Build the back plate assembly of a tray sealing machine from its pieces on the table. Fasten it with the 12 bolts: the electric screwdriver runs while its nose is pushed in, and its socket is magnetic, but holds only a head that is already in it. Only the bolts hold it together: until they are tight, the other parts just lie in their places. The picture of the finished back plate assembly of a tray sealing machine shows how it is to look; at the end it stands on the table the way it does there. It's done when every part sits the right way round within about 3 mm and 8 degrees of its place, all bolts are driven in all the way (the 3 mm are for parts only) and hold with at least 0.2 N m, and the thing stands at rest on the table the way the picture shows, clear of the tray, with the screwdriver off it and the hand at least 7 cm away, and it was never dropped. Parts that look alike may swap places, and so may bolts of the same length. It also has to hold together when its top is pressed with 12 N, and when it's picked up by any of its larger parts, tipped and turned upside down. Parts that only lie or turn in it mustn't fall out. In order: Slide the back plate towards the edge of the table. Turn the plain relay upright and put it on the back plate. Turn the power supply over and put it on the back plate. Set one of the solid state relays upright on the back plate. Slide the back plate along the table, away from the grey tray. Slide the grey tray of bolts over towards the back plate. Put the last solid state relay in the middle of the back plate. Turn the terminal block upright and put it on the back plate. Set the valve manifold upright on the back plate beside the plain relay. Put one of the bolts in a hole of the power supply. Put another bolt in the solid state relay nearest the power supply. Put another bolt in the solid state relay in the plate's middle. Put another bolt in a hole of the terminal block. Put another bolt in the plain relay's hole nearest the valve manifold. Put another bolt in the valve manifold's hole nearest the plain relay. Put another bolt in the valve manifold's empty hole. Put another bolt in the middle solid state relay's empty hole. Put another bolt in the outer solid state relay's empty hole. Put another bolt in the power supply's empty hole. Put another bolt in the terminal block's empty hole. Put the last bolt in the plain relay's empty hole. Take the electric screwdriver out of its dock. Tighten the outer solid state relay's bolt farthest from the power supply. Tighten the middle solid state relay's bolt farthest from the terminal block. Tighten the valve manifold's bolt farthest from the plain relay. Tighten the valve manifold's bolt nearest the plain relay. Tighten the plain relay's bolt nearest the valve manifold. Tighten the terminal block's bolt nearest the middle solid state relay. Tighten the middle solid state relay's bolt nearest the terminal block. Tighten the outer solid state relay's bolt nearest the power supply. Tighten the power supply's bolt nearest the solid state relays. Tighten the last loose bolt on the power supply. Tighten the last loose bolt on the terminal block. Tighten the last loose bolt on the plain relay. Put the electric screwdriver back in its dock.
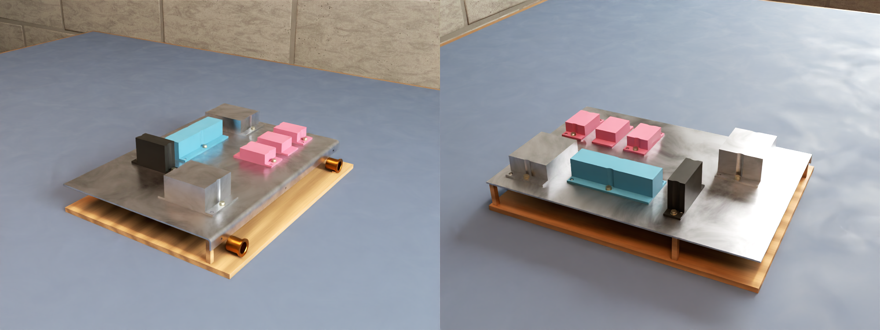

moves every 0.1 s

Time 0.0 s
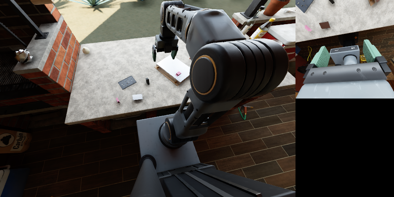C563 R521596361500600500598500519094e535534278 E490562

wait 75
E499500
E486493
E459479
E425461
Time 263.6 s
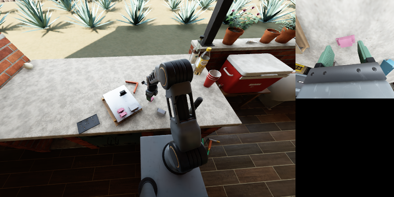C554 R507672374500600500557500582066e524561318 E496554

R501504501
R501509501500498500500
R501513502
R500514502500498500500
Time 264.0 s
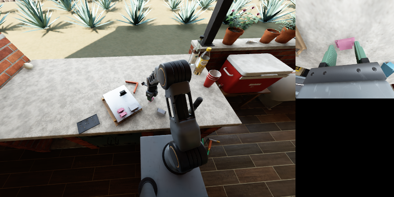C554 R508674375500600500555500583051e524563320 E496554

R500512501
R500509500
R500506500
hold
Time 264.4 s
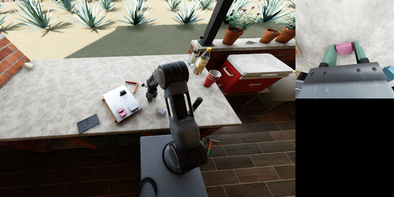C554 R508679375500600500554500584050e523566322 E496554

R500500501500500500460
R500499501500500500460
R500500500500500500460
hold
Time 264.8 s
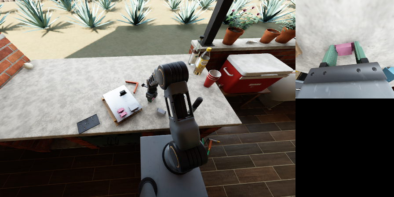C554 R508679376500600500554500584044e523566322 E496554

R500500500500500500460
R500500500500500500490
R500499500500500500490
R500497500500500500490
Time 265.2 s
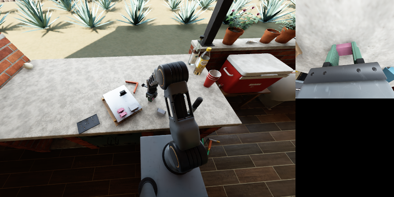C554 R508679375500600500554500584037e523566322 E496554

R500493500
R500488500500499500500
R499484499500497500500
R494482497500493500500
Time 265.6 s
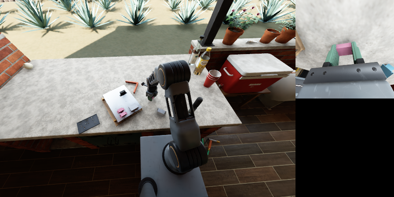C554 R507675375500600500552500585037e524563320 E496554

R489484495500487500500
R484488494499481500500
R480491493499476500500
R478493492500473500500
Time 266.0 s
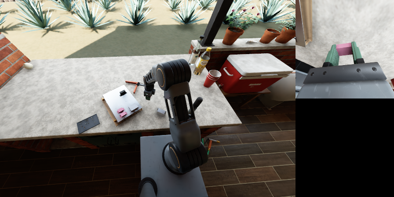C554 R501669373500600499528501596037e521560316 E496554

R477494491500472500500
R477494491500473500500
R477494491500473500500
R478494491500472500500
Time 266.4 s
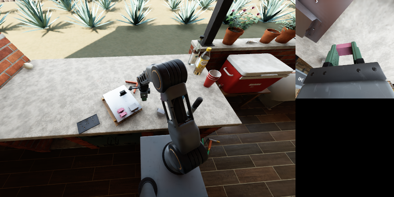C554 R491666369501600499486501599037e517559313 E496554

R477494491500472501500
R477494491500472501500
R478494491500472500500
R477494491500472500500
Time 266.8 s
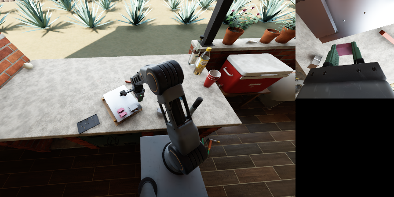C554 R482664365500600500450500587037e513558310 E496554

R477495490500473500500
R477496490500473500500
R477497491500472500500
R477499491500472500500
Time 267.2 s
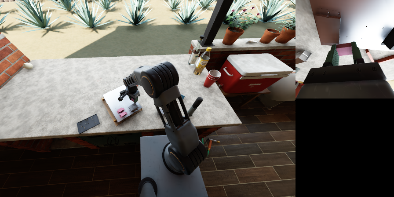C554 R471662361501600500416501554037e509558307 E496554

R477500491500472500500
R478500491500472500500
R479499491500473500500
R478499491500473501500
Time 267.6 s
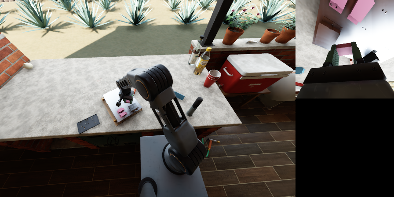C554 R461662356501600500401501515037e504559306 E496554

R477500491499472501500
R477501491500472500500
R478500491500472500500
R478500491500473500500
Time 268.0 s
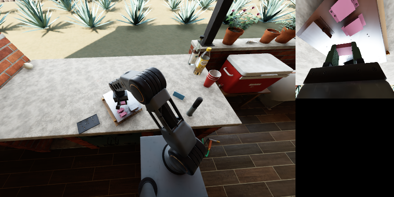C554 R452662353501600500402501478037e499562304 E496554

R479501492500475500500
R483502493500479500500
R488504495500484500500
R493504497500491501500
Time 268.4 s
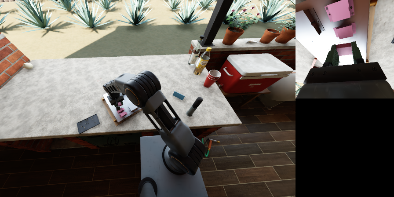C554 R444663349501600500418501443037e495564303 E496554

R496503499500496501500
hold
hold
hold
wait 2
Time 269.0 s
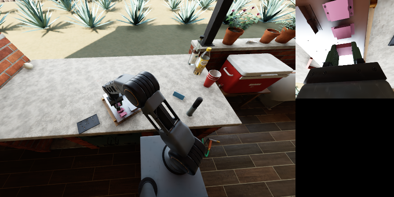C554 R443664349500600500420500441037e495565303 E496554

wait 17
R499502501
R498504502
R498505502
R498505501
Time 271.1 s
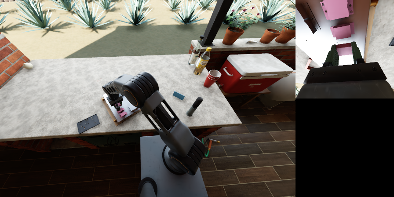C554 R442665350500600500420500441037e494566304 E496554

R498505501
R498506501
R499506501
R499505501
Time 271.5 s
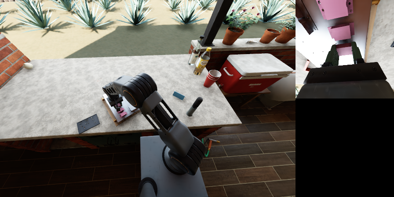C554 R441668350500600500420500441037e493568305 E496554

R499505501
R499504500
R500503500
R500502500
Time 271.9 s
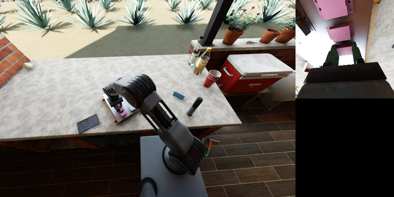C554 R441669350500600500420500441037e492569305 E496554

R500503500
hold
R500500500
hold
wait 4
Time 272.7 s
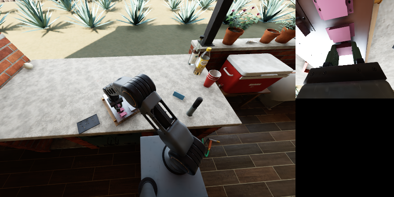C554 R441670350500600500420500441037e492569305 E496554

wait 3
R500501500
R500503499
R500503499500499500500
R500504499500498500500
hold
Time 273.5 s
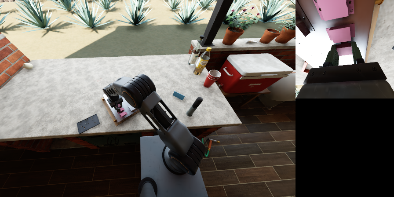C554 R441670350500600501420500440037e492569305 E496554

R501502500500500500500
R501502500500502500500
R501503501
R500503501499503500500
hold
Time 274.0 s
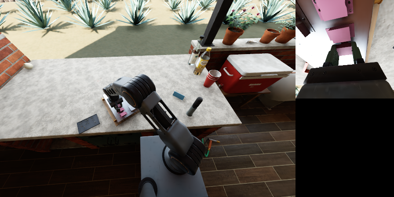C554 R441670350500600500419500441037e492570306 E496554

R499503501
R499503501500501500500
R500503500500500500500
R500502500500499500500
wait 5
R500503500500500500514
hold
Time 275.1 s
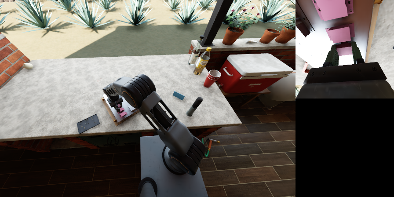C554 R441670350500600500419500441037e492569306 E496554

hold
hold
hold
R500501500
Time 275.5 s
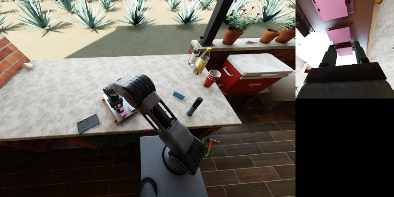C554 R441671350500600500419500441051e492570306 E496554

R500500500500500500516
R500497500
R500494500
R500491500
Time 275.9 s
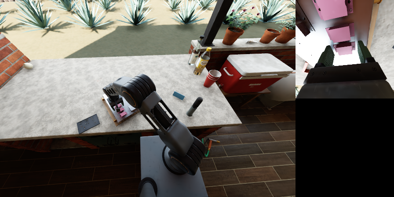C554 R441669350500600500419500441067e492569305 E496554

R500491500
R500492500
R501494500
hold
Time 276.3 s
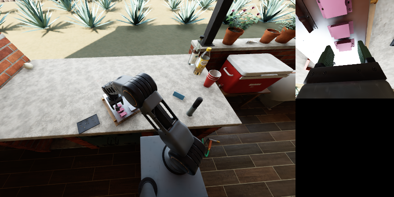C554 R441666350500600500419500441067e493567304 E496554

hold
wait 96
R500499500
R500496500
R502493501500502500500
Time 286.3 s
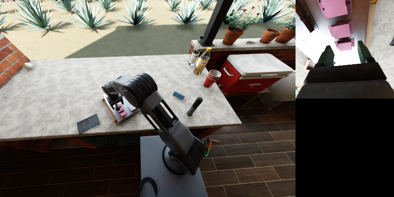C554 R441665350500600500419500441067e493567304 E496554

R509491503500506499500
R518490505499511497471
R527489507498517496500
R536491508498521495500
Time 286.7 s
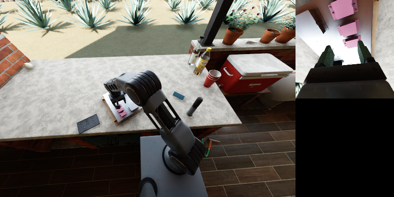C554 R448661352504600498411503455067e497564304 E496554

R542493509497525494500
R544495509496527494500
R544495510495527495500
R544495511495527495500
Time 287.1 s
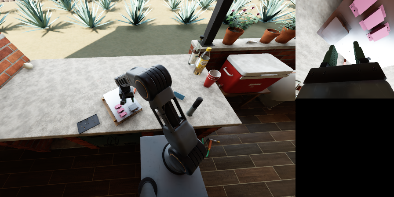C554 R464659356509599492401508487046e505560307 E496554

R544495510495527495500
R543495509494527496500
R543495509494527497500
R543495510494527497500
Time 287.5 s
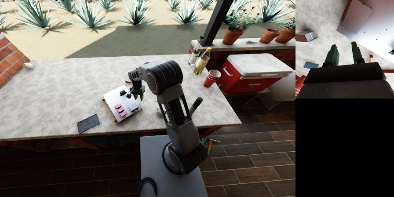C554 R483657360509597479405514527038e514558311 E496554

R543495510493527498500
R543495510493527499500
R543496510493527500500
R542497510493526501500
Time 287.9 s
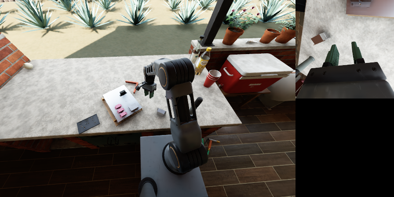C554 R505654365498594466427522565038e525558316 E496554

R542498510493526501500
R541499510494526501500
R542500511494526502500
R542502512494526503500
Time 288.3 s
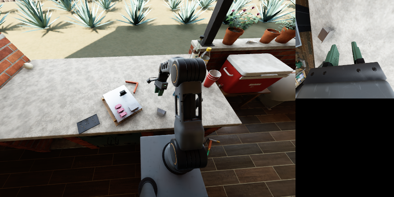C554 R523654370481590461457528586038e537560320 E496554

R541503512495526504500
R541503512496526505500
R540502513496526505500
R540503513496526505500
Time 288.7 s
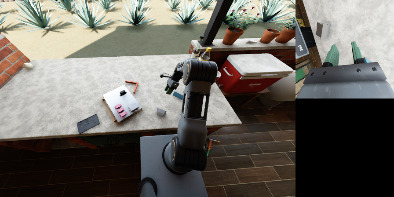C554 R539655375463586465487532594038e550565323 E496554

R540502513497526505500
R542501513498526506500
R542502513499526506500
R541503514499525506500
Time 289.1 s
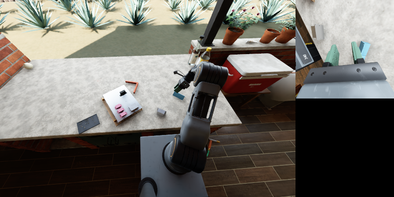C554 R556655381444581480521537591038e562569323 E496554

R540504514500524506500
R538505513501522506500
R530506510501518504500
R521507507501513503500
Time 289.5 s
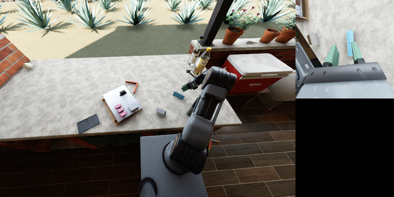C554 R573657387434575502547540578038e573575323 E496554

R511507504501507501500
R504505502500503500500
R500502501
hold
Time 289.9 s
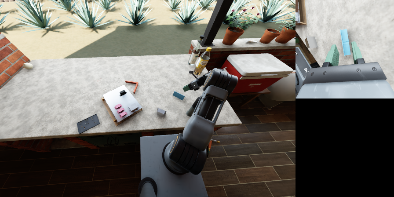C554 R577660389433574508554541574038e575577323 E496554

hold
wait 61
R499501500
R497503500
R495506500
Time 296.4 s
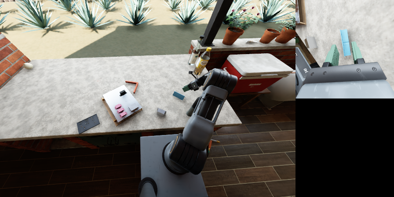C554 R577660389433574508554541574038e575577323 E496554

R492509500500499500500
R490513500
R489517499
R488518499
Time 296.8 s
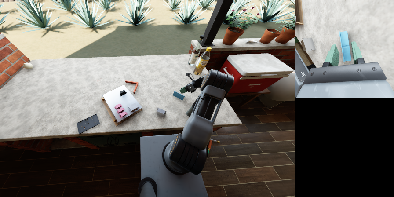C554 R572667388433574507553541574038e573579325 E496554

R488518499
R489516499
R491513499
R494509499
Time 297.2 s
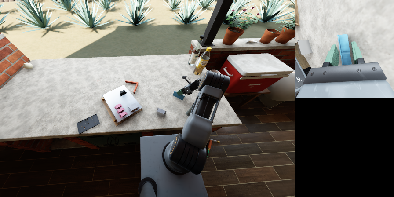C554 R568673388433574507553541574038e572581327 E496554

R497506500
R499503500
R500501500500500500463
hold
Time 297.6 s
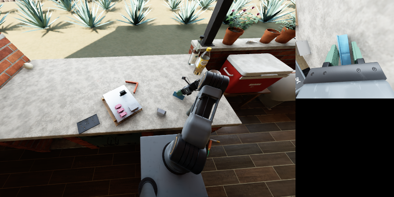C554 R567674388433574507553541574038e572582327 E496554

hold
hold
hold
hold
R500500500
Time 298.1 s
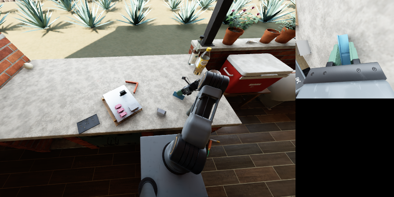C554 R567674388433574507553541574025e572582327 E496554

R500497500
R499494500
R499487500
R500482500
